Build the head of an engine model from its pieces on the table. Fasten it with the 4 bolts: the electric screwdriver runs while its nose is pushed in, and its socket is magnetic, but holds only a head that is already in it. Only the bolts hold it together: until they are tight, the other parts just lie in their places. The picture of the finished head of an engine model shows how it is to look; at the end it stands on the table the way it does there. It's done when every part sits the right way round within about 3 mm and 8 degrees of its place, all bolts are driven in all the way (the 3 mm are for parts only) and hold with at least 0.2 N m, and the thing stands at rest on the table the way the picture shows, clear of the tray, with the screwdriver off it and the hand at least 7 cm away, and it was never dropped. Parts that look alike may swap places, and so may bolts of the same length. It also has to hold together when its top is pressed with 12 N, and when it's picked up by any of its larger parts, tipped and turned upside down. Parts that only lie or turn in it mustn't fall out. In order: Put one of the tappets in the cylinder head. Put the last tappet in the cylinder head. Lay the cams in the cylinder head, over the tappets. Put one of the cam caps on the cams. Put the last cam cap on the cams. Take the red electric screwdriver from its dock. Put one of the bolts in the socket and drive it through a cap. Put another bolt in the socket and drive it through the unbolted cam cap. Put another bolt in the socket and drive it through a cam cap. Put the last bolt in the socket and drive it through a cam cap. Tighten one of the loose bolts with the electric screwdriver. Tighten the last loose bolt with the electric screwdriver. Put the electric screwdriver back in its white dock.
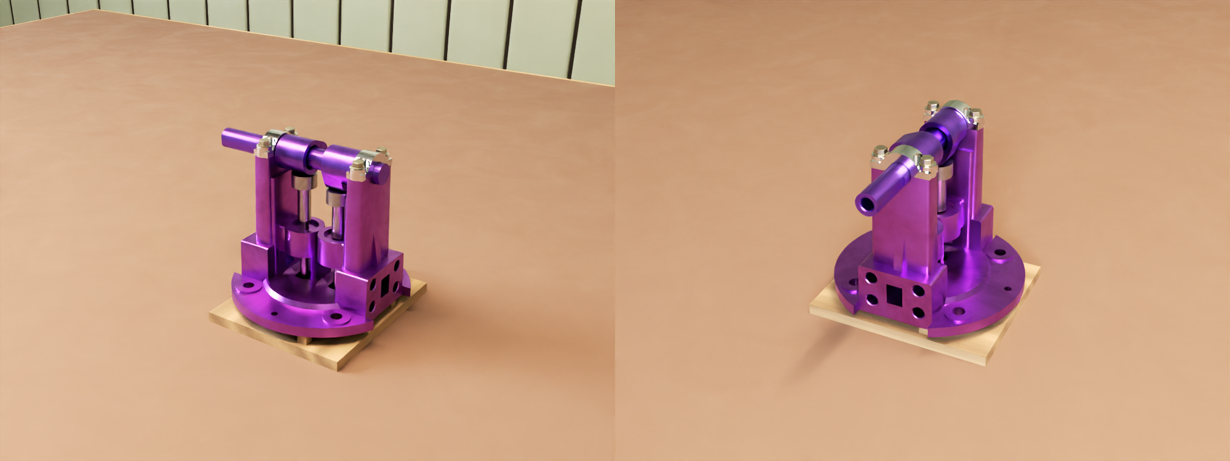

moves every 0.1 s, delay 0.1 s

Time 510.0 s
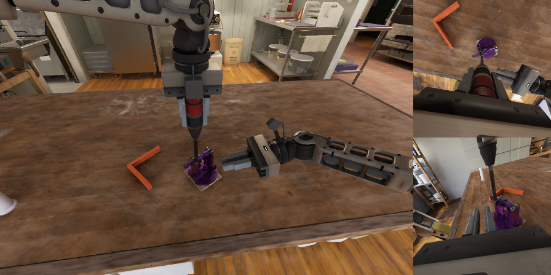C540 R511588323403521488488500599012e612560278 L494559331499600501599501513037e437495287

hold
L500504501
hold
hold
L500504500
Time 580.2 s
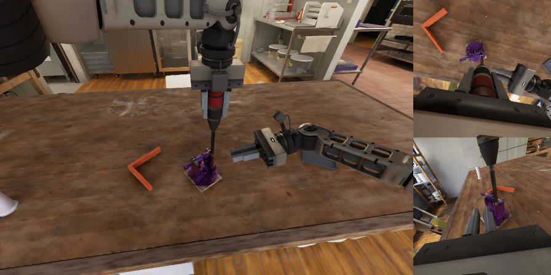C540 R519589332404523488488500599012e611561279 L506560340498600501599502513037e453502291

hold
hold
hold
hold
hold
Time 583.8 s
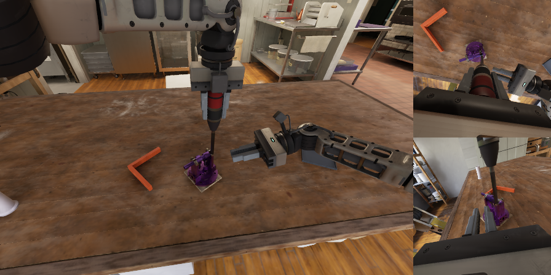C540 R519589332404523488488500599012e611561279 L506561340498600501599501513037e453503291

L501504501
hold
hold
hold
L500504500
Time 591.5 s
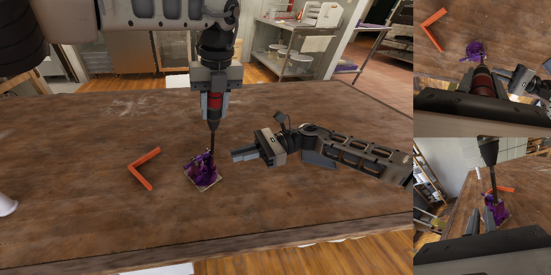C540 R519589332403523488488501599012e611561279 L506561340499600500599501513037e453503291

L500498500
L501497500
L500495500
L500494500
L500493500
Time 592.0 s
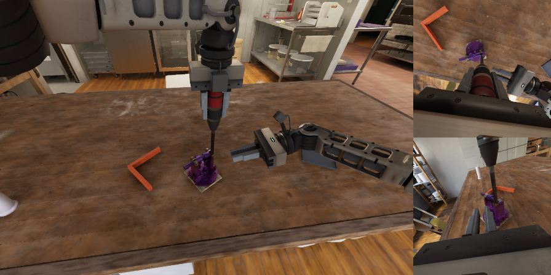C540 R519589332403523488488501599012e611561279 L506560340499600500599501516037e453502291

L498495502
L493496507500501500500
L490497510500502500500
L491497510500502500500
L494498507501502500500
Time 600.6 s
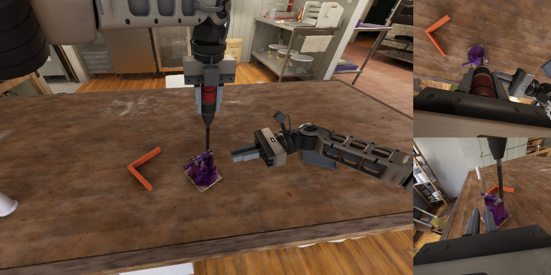C540 R519589332403523488488501599012e611561279 L502559344499600501599501513037e452503291

L500501500
L500501500
L499503500
L499504500
L500505500
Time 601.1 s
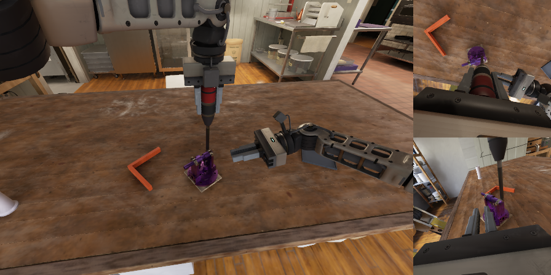C540 R519589333404523487487500599012e611561280 L502559345499600501599501513037e452503292

L500506500
L500506500
hold
L500505500
hold
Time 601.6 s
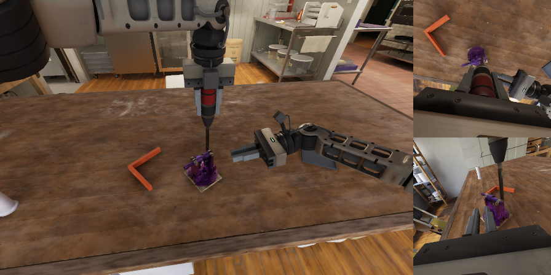C540 R519589333404523487487500599012e611561280 L502560346500600502599500514037e452504292

L500504500
hold
hold
L500504501
hold
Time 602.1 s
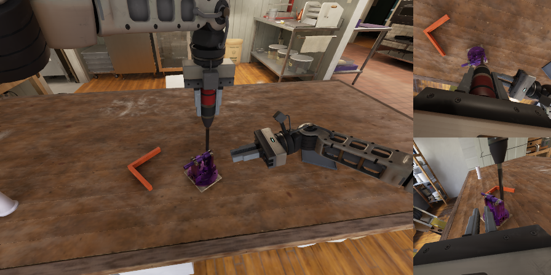C540 R519589332403523488488501599012e611561279 L502561345499600501599501513037e452504292

hold
L501504500
hold
L500504500
hold
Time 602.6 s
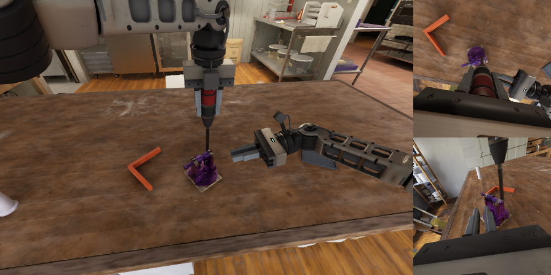C540 R519589332404523488488500599012e611561279 L502561345499600501599501513037e452505292

hold
L500504501
hold
L501505500
hold
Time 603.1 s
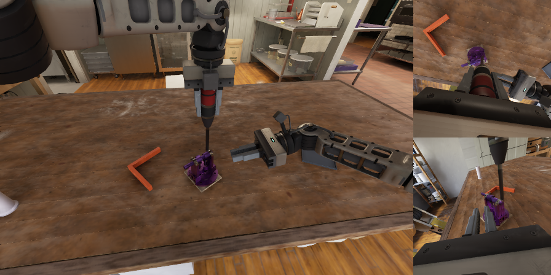C540 R519589332404523488488500599012e611561279 L502561345499600501599501513037e452505292

hold
L500504501
hold
hold
hold
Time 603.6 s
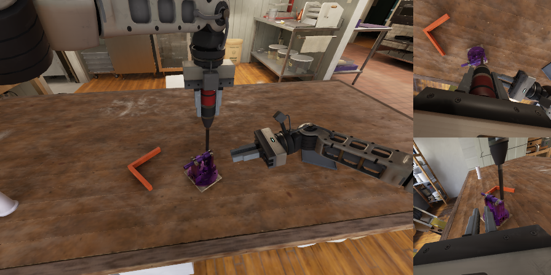C540 R519589332404523488488500599012e611561279 L502562345499600501599501514037e452505292

hold
hold
hold
hold
hold
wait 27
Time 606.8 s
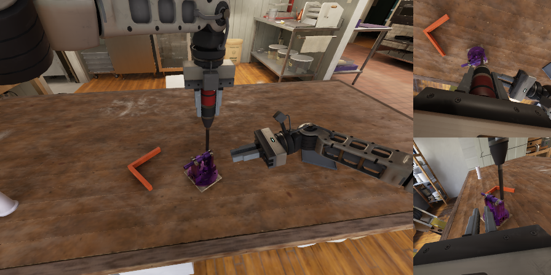C540 R519589332404523488488500599012e611561279 L502562345499600501599501513037e452505292

hold
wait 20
L500502500
L501500500
L500499500
L500499500
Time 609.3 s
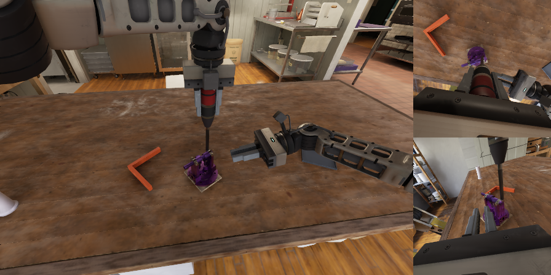C540 R519589332404523488488501599012e611561279 L502561345499600501599501513037e452504292

L500500500500499500500
L500500500500497500500
L500499500500497500500
L500498500500498500500
L500497500
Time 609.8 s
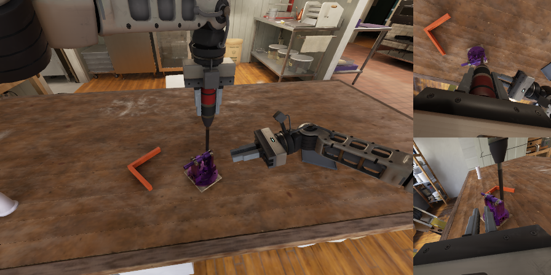C540 R519589332403523488488501599012e611561279 L502561345499600501599501516037e452504292

L500495500
L500493500
L500493500
L495496495
L488497490500501500500
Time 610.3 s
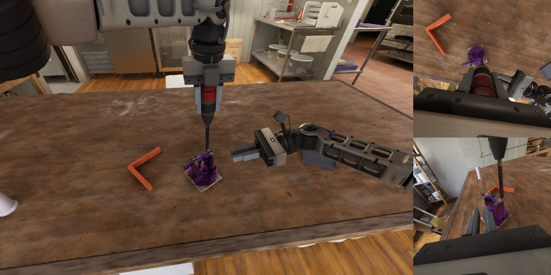C540 R519589332404523488488501599012e611561279 L502559345499600501599501517037e453504291

L481496486500502500500
L479496483500502500500
L481498484500502500500
L485498488
L491500492499501500500
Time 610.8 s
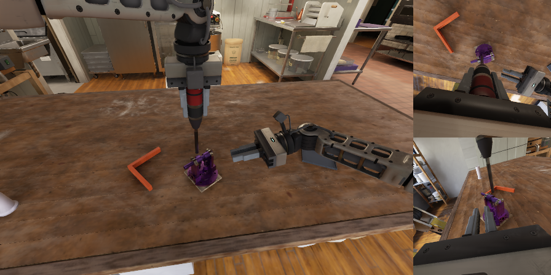C540 R519589332403523488488501599012e611561279 L493558338499600502599501514037e439498289

L496501495
L499501498
hold
L500500500
hold
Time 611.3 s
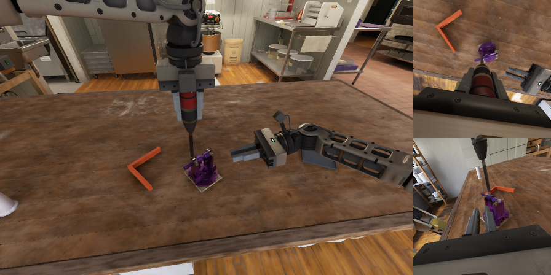C540 R519589332403523488488501599012e611561279 L490558335499600501599501513037e436497288

hold
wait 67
L499500500
L499502500
hold
L500501500
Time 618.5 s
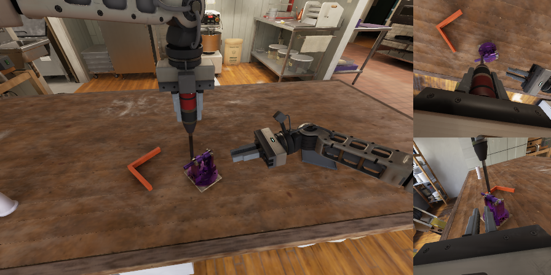C540 R519589332404523488488501599012e611561279 L490559335499600501599501513037e436498288

hold
L500501500
L500501500
L500502500
L499504500
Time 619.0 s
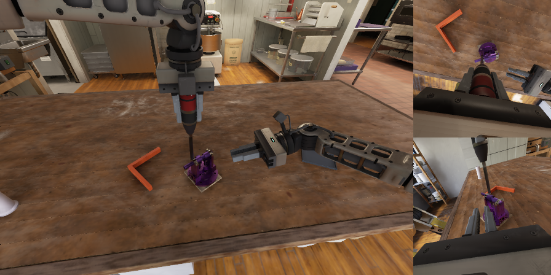C540 R519589332404523488488501599012e611561279 L490560335499600501599501513037e436498288

L499505500
L499505500
L499506500
L500505500
hold
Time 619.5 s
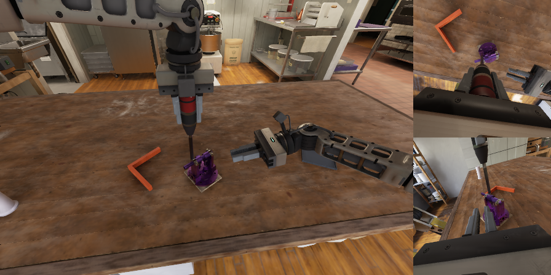C540 R519589332403523488488501599012e611561279 L490561335499600501599501513037e435498289

L500504500
hold
hold
hold
L500504500
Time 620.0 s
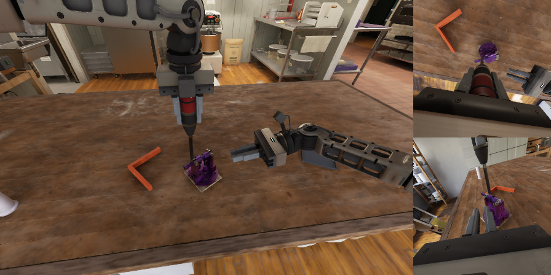C540 R519589332404523488488501599012e611561279 L490561335499600501599501513037e436498289

hold
hold
hold
hold
L500504500
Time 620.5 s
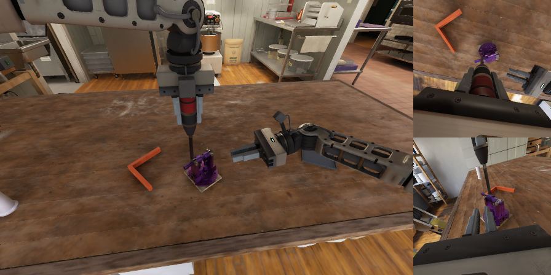C540 R519589332403523488488500599012e611561279 L490561335499600501599501513037e436498289

hold
hold
L500504500
hold
L500505500
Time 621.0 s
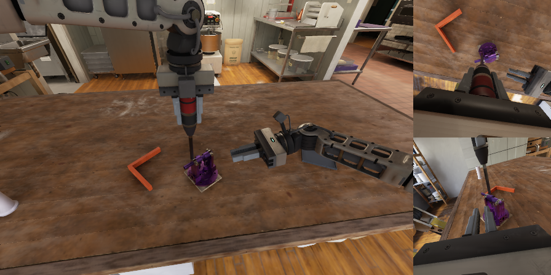C540 R519589332404523488488500599012e611561279 L490561335499600501599501513037e436498289

hold
hold
L500504500
hold
hold
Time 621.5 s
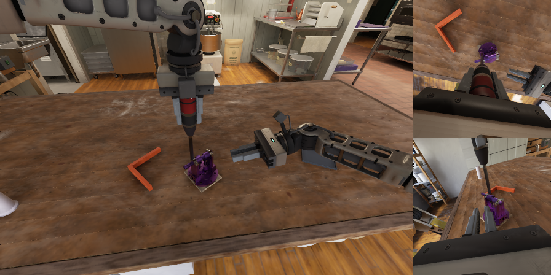C540 R519589332404523488488500599012e611561279 L490561336499600501599501513037e436499289

hold
hold
hold
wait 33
L500502500
L500500500
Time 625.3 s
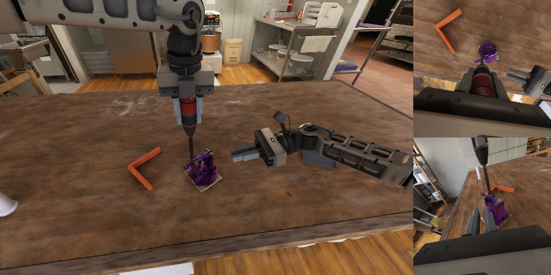C540 R519589332404523488488500599012e611561279 L490561336499600501599501513037e436499289

L500499500
L500499500
L500499500500498500500
L500499500500496500500
L500498500
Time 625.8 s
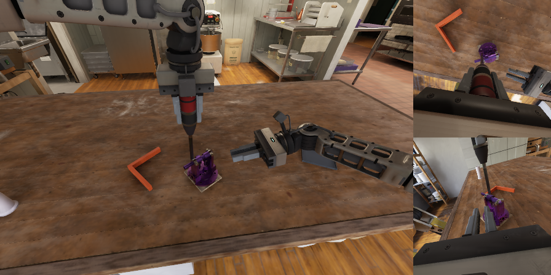C540 R519589332404523488488501599012e611561279 L490561335499600501599501515037e436498288

L500497500
L500496500
L501494500
L501493500
L501495500
